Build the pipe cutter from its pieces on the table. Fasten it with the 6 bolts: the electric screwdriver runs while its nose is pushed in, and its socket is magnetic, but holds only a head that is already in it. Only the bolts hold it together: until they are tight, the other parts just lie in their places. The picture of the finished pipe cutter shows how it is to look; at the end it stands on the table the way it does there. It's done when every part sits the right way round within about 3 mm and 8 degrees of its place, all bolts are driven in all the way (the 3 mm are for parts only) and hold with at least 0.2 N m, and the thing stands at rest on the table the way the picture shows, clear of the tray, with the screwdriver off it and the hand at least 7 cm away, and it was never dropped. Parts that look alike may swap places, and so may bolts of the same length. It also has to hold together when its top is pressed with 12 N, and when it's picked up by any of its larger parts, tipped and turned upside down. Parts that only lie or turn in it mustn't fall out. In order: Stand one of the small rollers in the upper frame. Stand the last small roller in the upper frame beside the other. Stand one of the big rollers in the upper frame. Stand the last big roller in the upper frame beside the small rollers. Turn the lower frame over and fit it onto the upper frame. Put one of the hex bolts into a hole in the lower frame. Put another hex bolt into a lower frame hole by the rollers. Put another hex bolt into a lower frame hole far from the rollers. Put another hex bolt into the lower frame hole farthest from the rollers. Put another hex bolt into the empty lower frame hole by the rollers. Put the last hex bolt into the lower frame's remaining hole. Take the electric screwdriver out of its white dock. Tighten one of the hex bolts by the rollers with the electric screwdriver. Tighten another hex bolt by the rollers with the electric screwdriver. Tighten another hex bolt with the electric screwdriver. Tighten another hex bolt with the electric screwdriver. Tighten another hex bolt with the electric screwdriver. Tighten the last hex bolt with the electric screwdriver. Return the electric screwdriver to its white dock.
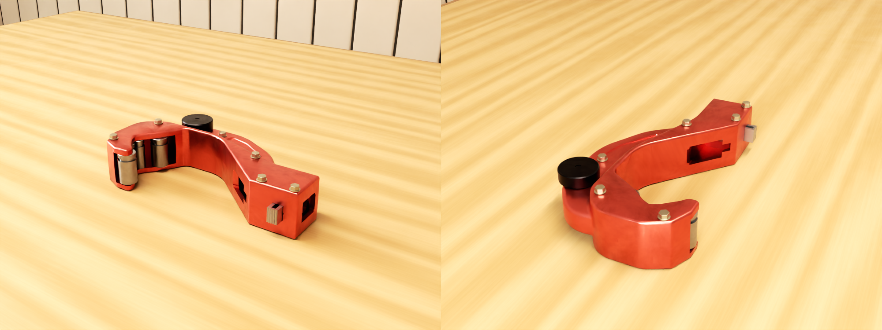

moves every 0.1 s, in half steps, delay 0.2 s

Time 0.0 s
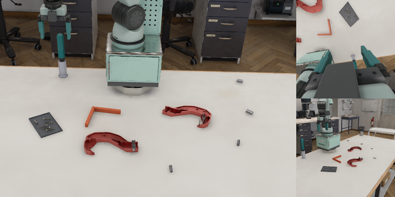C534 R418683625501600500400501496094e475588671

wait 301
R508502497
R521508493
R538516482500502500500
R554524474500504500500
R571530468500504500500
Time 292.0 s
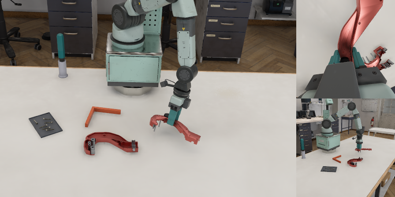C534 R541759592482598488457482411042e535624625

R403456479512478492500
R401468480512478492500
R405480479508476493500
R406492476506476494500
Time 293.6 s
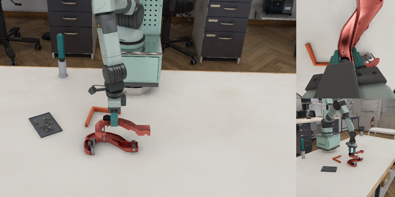C534 R481753579500600500507500400042e467622614

hold
hold
hold
hold
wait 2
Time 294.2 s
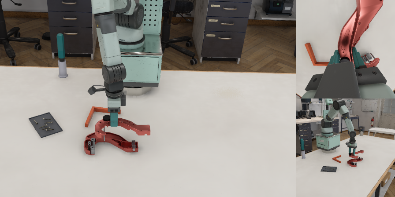C534 R481753579500600500508500400042e466622614

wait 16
R492500496
R483500493
R473502490
R468504488498500501500
R466508487
R467510486
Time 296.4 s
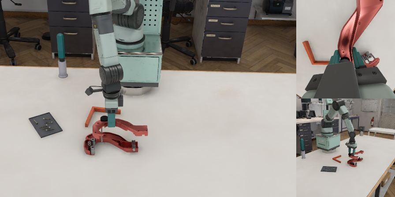C534 R477753578500600501508500400042e464623614

R475510490
R487512494
R495510498
hold
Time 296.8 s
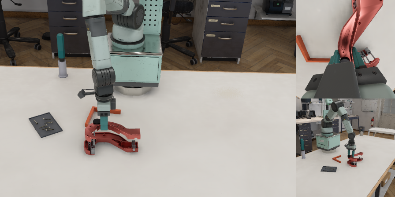C534 R471755575500600500508500400042e459626614

hold
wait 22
R500500500
R499502503
R497502503
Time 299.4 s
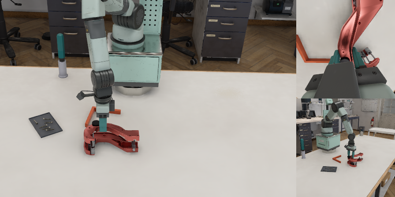C534 R470757575500600500508500400042e459627613

hold
R498500501
R500502500
hold
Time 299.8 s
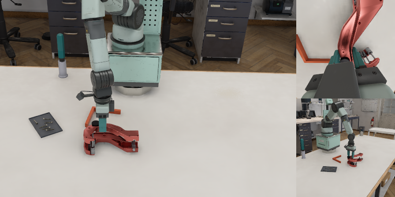C534 R470758575500600500508500400042e459627613

hold
R500498500
R500500500
hold
R500500500
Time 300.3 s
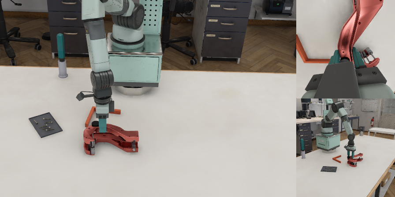C534 R470758575500600500508500400042e459627612

R500500500
R500502500
hold
R500502500
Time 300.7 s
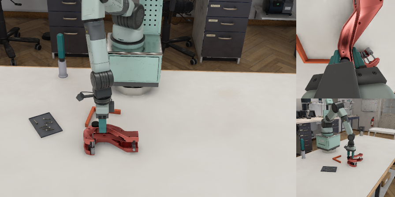C534 R470759575500600500508500400042e459628612

R500502500
R501504497
R501506497
R500506500
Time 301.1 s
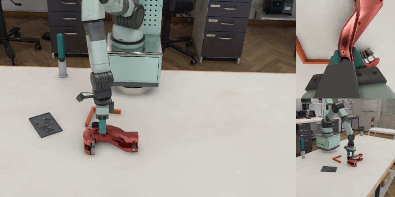C534 R470759575500600500508500400042e459628612

R500506500
R499508498
R499508498
R500508500
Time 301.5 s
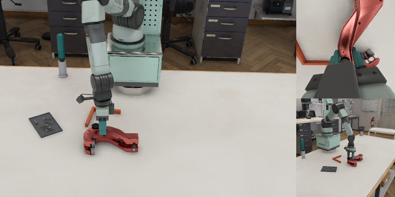C534 R470761575500600500508500400042e459630611

R500506500
R500504500
R500502500
R500502500
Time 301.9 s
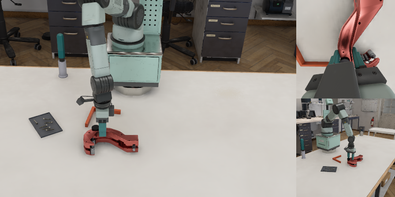C534 R470763575500600500508500400042e460631610

R500502500
hold
R502500499
R502500499
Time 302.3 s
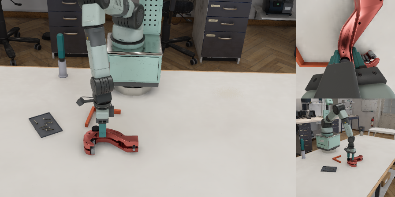C534 R470764575500600500509500400042e460632609

hold
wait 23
R500500500
R501502502
R501504502
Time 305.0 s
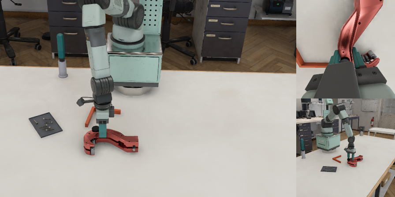C534 R470764575500600500508500400042e460632609

R500504500500498500500
R500504500
R500504500
hold
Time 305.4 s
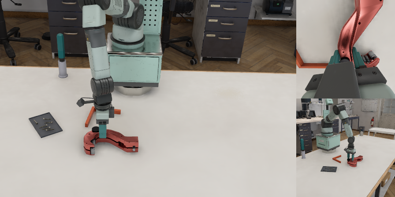C534 R470765575500600500509500400042e460633608

R500502500
hold
hold
R500502500
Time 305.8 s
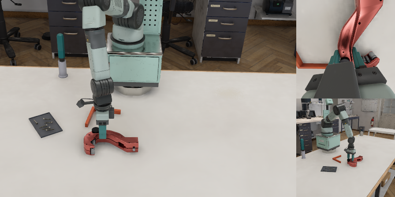C534 R470766575500600500509500400042e460633608

hold
R500504500
hold
R500498500
hold
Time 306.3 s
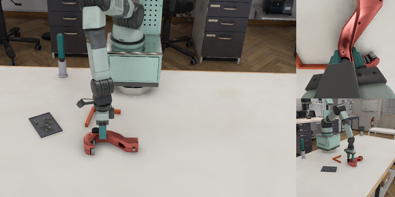C534 R470767575500600500509500400042e460633608

hold
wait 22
R499500498500500500514
R499500498500500500510
hold
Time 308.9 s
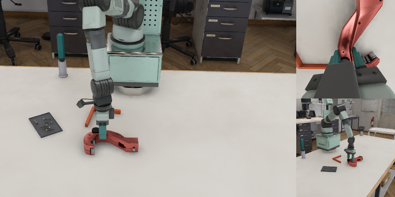C534 R470767575500600500509500400042e460634608

R500500500
hold
hold
hold
hold
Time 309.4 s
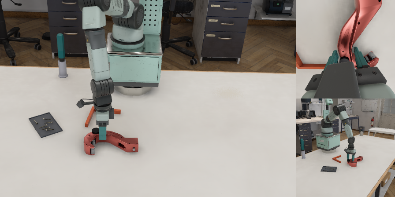C534 R470767575500600500509500400052e460634608

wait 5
R500504500
R500508500
R500510500
R501510502
hold
hold
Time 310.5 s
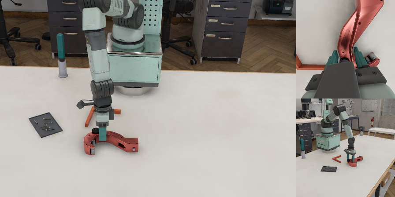C534 R470768575500600500509500400052e460635607

hold
R500500500500500500495
hold
hold
R500500500500500500495
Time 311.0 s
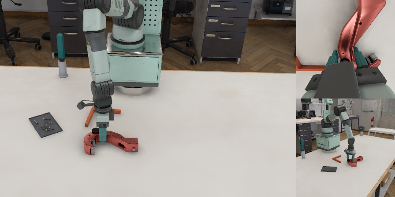C534 R470769576500600500509500400052e461635607

hold
R500500500500500500495
hold
hold
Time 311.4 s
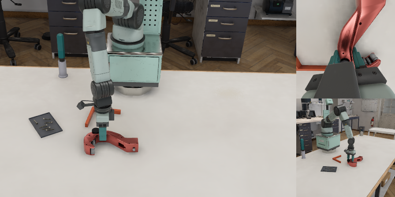C534 R470769575500600500509500400043e461635607

R500500500500500500514
R500500500500500500509
hold
hold
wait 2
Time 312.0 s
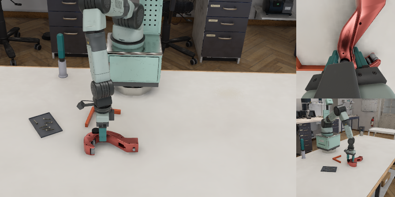C534 R470769575500600500509500400052e461635607

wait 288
R500496500
R500486500
R499474498
R499468498
R497464499
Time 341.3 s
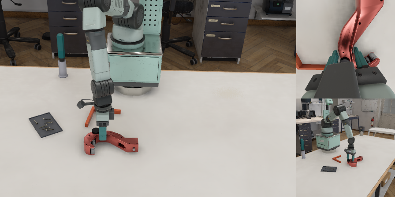C534 R470767575500600500509500400052e461634607

R497458499
R491452503
R476450511500498500500
R456454518
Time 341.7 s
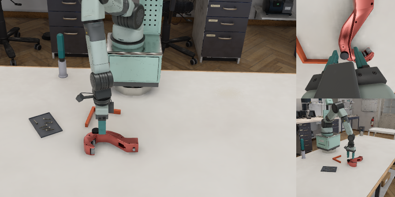C534 R469758575500600500509500400052e459628612

R434472528
R415488537501498497503
R412502540500498494500
R409510541500498489495
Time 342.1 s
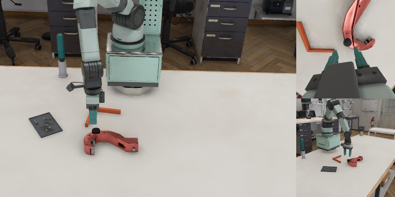C534 R458750580500600500510500400052e452622621

R408512539502498482500
R404512541505498473500
R408508539506498464495
R407508542506498457500
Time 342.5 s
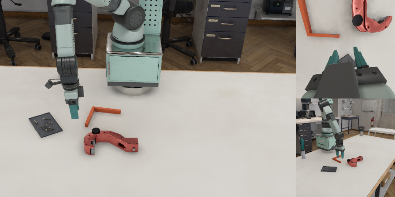C534 R438752589511599501511500401050e433625633

R412508538508498450495
R414512537508498444500
R425520533506498445495
R435532532508498450500
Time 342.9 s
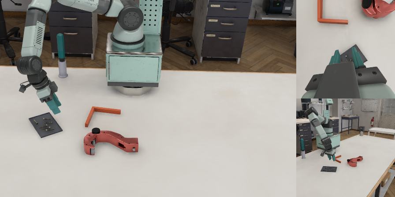C534 R418753598543590506513501401040e409644652

R458542519507498466495
R474548511504498482500
R491538503502500493495
R499526503
